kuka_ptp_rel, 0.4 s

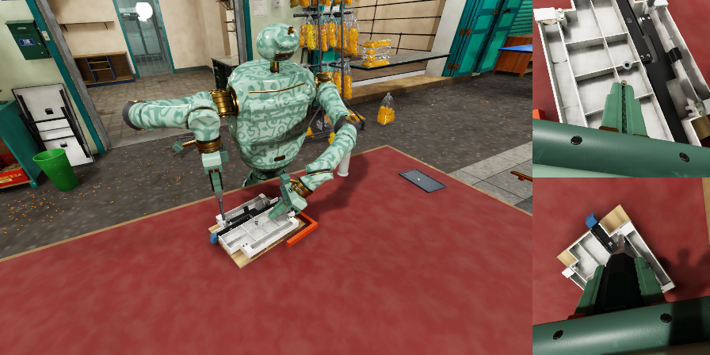R joints 127 71 -102 112 139 -117 0, 469 -364 185, 0 1 -100, -98 17 0, 33. L joints 88 -9 -86 51 129 -64 139, 532 -214 52, -18 -70 -69, -97 25 0, 2. Torso joints 200. Base. Camera 1079 -452 598, -77 32 -55, 41 91 -5

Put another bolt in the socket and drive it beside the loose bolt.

R: PTP_REL {A1 -0.08, A2 -0.02, A3 0.00, A4 -0.14, A5 -0.05, A6 0.05, A7 -0.14}
R: GRIP(0.0)
L: PTP_REL {A1 -1.25, A2 -0.48, A3 -0.01, A4 -1.19, A5 -0.52, A6 0.37, A7 -1.28}
L: GRIP(0.0)
